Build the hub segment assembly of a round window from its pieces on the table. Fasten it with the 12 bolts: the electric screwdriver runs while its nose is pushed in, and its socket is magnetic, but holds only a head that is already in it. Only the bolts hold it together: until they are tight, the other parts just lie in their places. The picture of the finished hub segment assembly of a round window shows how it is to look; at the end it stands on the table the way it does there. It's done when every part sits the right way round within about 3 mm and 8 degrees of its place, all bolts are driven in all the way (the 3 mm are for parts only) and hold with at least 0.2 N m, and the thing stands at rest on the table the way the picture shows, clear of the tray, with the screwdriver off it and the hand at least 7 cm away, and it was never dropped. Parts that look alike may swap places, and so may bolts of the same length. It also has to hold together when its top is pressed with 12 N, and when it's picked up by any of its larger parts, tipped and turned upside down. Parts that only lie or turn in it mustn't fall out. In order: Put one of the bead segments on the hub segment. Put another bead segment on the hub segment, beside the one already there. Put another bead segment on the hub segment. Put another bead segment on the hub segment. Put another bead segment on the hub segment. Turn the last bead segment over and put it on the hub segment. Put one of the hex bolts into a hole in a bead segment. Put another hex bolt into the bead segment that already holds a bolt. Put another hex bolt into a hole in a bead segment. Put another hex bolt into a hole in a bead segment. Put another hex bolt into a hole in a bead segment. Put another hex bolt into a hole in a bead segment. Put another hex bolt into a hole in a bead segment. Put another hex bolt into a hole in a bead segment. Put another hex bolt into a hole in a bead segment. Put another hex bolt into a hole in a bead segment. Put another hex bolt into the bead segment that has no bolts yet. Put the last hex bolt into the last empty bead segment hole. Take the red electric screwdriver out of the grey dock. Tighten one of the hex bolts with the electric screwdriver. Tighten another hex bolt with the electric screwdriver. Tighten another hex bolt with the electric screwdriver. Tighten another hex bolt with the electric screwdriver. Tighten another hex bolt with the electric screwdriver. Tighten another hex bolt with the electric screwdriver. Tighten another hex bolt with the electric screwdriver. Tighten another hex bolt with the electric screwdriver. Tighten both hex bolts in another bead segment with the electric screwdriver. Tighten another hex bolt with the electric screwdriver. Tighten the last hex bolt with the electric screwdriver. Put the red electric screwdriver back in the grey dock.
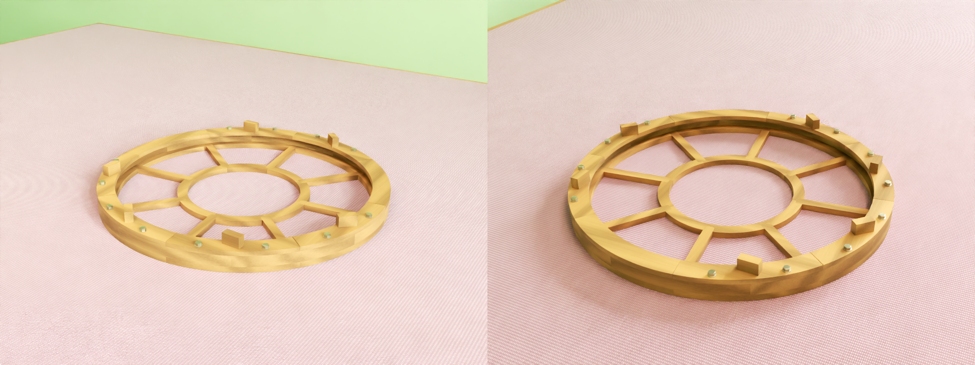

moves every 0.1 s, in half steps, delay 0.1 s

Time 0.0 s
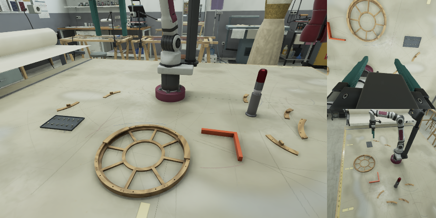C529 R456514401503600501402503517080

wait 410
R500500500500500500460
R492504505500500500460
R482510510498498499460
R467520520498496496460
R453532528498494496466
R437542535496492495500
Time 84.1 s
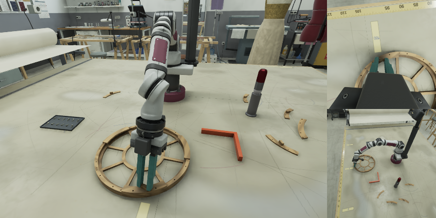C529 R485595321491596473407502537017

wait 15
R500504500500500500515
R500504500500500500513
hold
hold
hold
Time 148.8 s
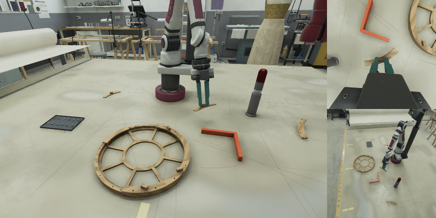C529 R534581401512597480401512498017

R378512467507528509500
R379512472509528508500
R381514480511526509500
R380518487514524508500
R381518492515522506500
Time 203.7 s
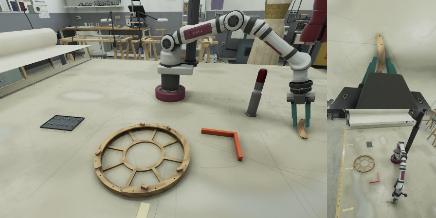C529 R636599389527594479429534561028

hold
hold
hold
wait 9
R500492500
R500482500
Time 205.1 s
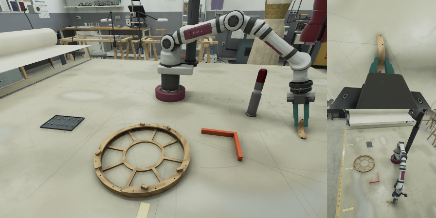C529 R636598389527594479429534561019

R497468498
R491458495
R478452487
R462452475
R440462460
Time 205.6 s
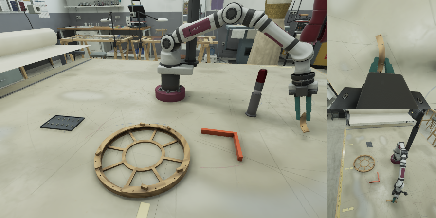C529 R633589387528594479429535561019

R425474450501498503500
R410484444
R405490441
R407498437
R411504438
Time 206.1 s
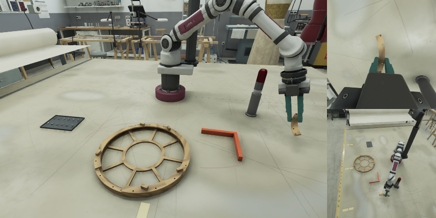C529 R612583374528594479428534560019

R411508438
R411512438499502502500
R417516441
R425520446
R443524459498502499500
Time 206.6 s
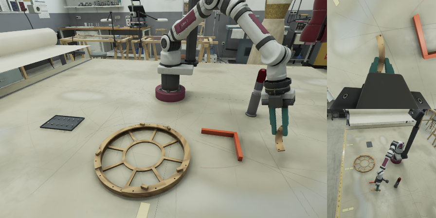C529 R588587358527594479428534561019

R460530474
R478536487
R489538496499500502500
R497534501
R499530502
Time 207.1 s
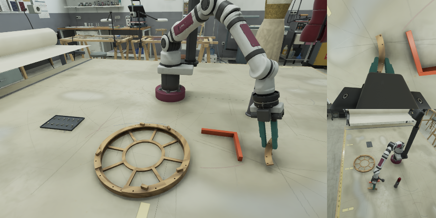C529 R583595354527594479429534561019

R501522503
R502516501
hold
R500502500
hold
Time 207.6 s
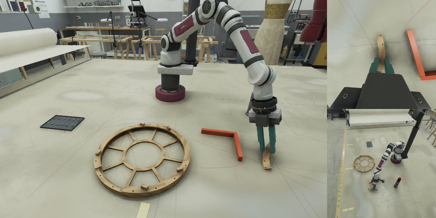C529 R583599354527594478428535561019

hold
hold
R500502500500500500515
R500502500500500500510
hold
hold
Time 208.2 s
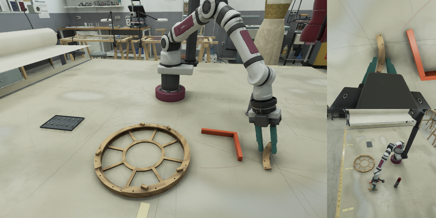C529 R583599354527594478428535561031

hold
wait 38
R500498500
R499492502
R498484503
R496474507499502502500
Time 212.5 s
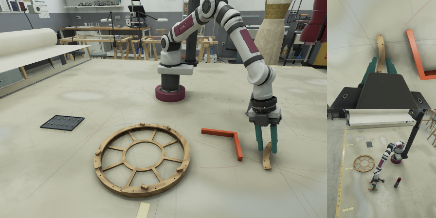C529 R583598355527594478428535561029

R494466510500504504500
R494462510497506510500
R495468513494510515503
R500478512489514522500
R504486509485520529500
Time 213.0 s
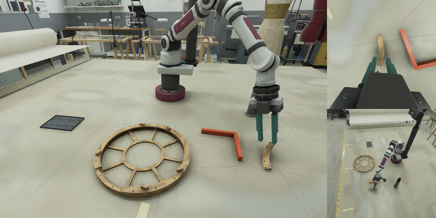C529 R581590357519595473430532564031

R508492507478524536496
R509494508473526537500
R511492509468528539500
R511494509466528538500
R510498506467524532500
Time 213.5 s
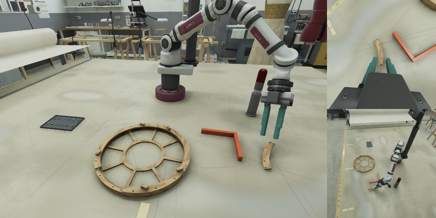C529 R584587360482587454436525573028

R510504503475516522500
R508506502483510513500
R504506500491504507500
hold
R500502500499500502500
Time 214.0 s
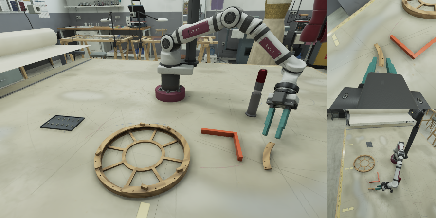C529 R586588361464575444440528575028

hold
hold
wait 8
R500506500
R500512500
R504520498
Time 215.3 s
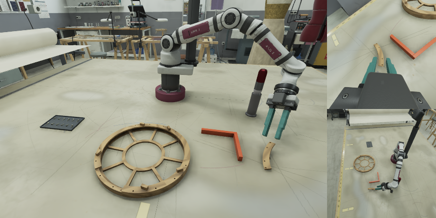C529 R586588361464574444440528575028

R505528496
R506532494
R504534493
R503528495
R502518497
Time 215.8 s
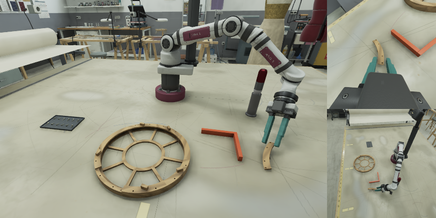C529 R587596360464574444440528575028

R502510497
hold
R500500500
R499500502502500501496
hold
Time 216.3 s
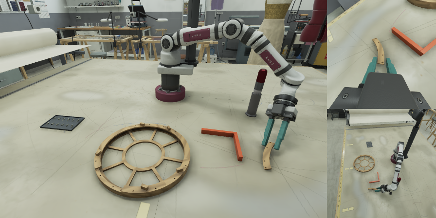C529 R587598360464574444440527575028

R500500500
R500500500500500500496
hold
R500500500500500500496
hold
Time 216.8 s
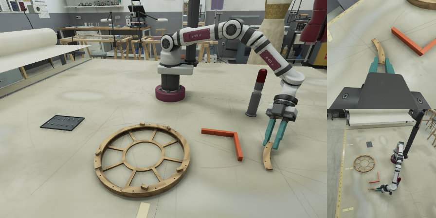C529 R587598360463574444440527575019

R500500500500500500496
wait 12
R501494498
R503486499
R501474498499500497500
R500462500
R497452505503500490500
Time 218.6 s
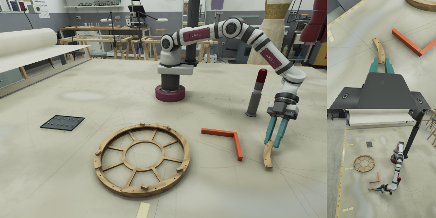C529 R587594359465575444440528575019

R494444515508500479500
R488444528512500465500
R483448541517502452500
R481452547520502442500
R480456549524502440500
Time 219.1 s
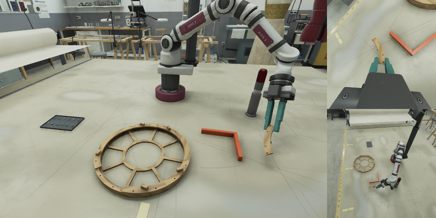C529 R585582364483584449447536577019

R481464547524502444500
R482472543522502452500
R484478535517502459500
R488484528513502466500
R492488521512502472500
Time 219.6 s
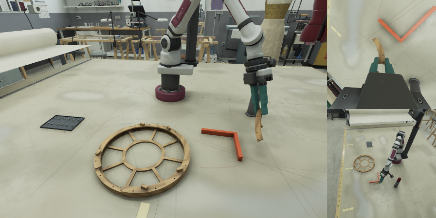C529 R580574375524590464466542584019

R493490519511500474500
R493494519513500475500
R491496518512500472500
R489498522514500469500
R489498526516500465500
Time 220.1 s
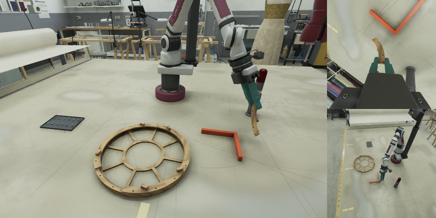C529 R577572381544585473477540589019

R488502532520498458500
R484508539524498452500
R480514546526498445500
R478522552529498440500
R476530556532496438500
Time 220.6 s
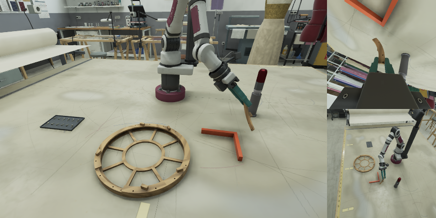C529 R573575391578562488492528596019

R473534554532496438500
R469534544530496446500
R468534534524494456500
R467532524516494470500
R466528514509498485500
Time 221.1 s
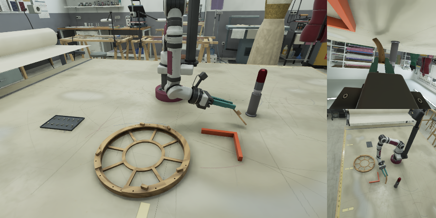C529 R565584402598521502497506600019

R462522505
R461516500
R463518496500498507500
R464524497499498513500
R466534498499500518500
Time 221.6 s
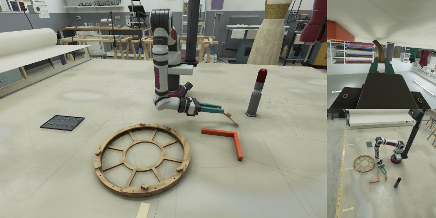C529 R556590403598518503496503600019

R467542497498500522500
R474544496498500522500
R480542498500500519500
R487534499500500512500
R492522498500500507500
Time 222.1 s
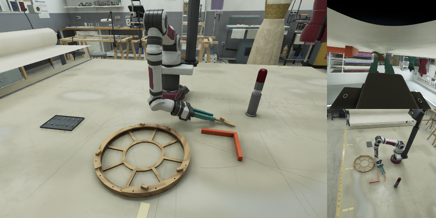C529 R549599403595532503495503600019

R497512498
hold
R500502500499500502500
hold
hold
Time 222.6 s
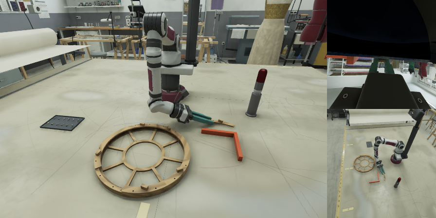C529 R548602402594535503495504600019

hold
R500500500500500500515
R500500500500500500510
hold
hold
hold
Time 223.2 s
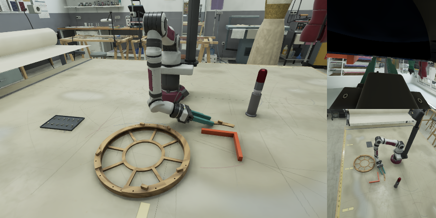C529 R548602402594535503495504600029

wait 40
R498494499
R496486500
R496476500498498503500
R498470499497494510505
R504466500490486520500
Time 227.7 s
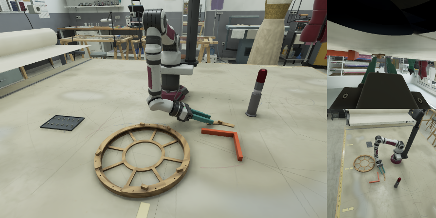C529 R547598402593537504494504600029

R510466499485478529500
R517474499481470535497
R523482497480464542500
R525486497480458546500
R523488497480456546500
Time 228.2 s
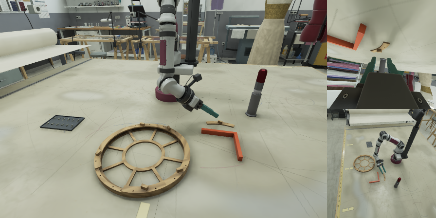C529 R550592402578561515472512595031

R521492496482456543500
R521496496485456540500
R516500496489462533500
R510504494492472525500
R505506496495482516500
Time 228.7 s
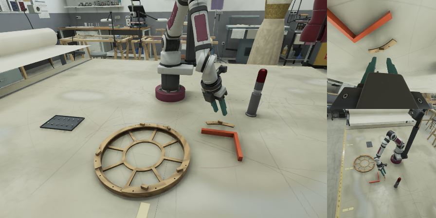C529 R556589400541587527435507575031

R503506499498490508500
hold
hold
R500500500500500500500
hold
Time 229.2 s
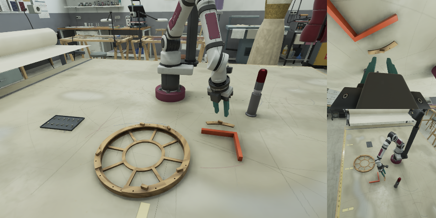C529 R557590400532590528428504569031

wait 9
R500502500
R500506500
R500512500
R500522500
R500532500
R500536500
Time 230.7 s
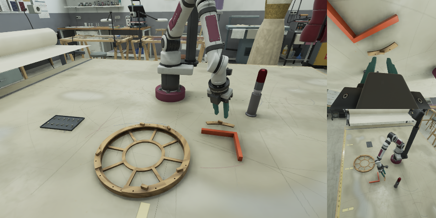C529 R557593400532590529428504569031

R501534503
R500526500
R501518498
hold
R500502500
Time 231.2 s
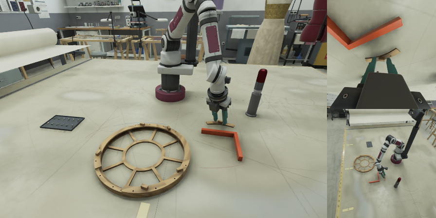C529 R557600400532590529428504569031

R500500500500500500470
hold
hold
hold
hold
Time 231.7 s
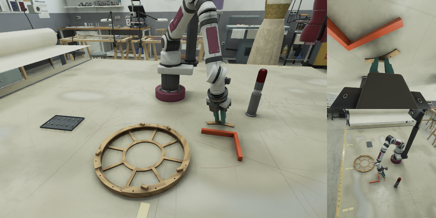C529 R557600400532590529428504569017

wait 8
R500496500
R499488502
R497476501500498500500
R498464496498496499500
R490456485496490500500
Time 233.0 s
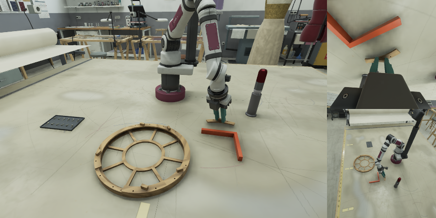C529 R557597400532590528427504568017

R479450473493478500500
R463454457489464498500
R449464441483450497500
R437476430481442496500
R431484424480436498500
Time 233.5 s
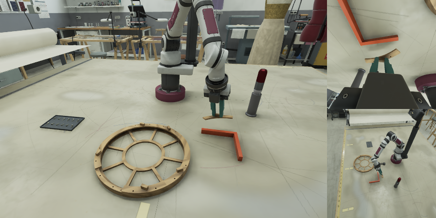C529 R549586389526593527411512544017

R426488421482432499500
R422486421482430499500
R419486421483432497500
R415490424484432500500
R412496429486432501500
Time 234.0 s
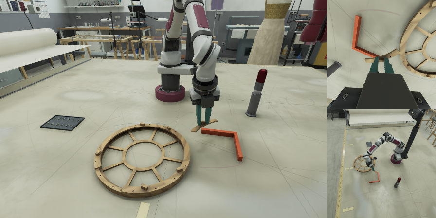C529 R528581368512596525404517479017

R412500433485430502500
R410502432485430502500
R408506429485430505500
R405508429487430506500
R406508432487432511500
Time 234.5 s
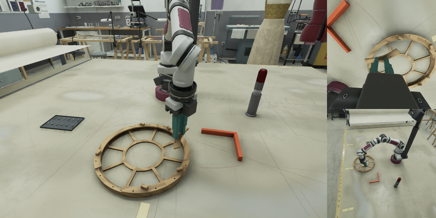C529 R506582352497599517434511426017

R406508439487432513500
R407512445489432514500
R409512450491432518500
R407512449492432521500
R405514448495432525500
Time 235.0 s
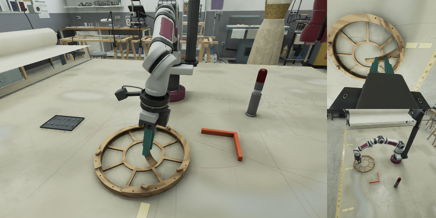C529 R485584340480598504480500402017

R402516449498434527500
R408518455500442528500
R420524462500450523500
R440528471500462519500
R462528482499476513500
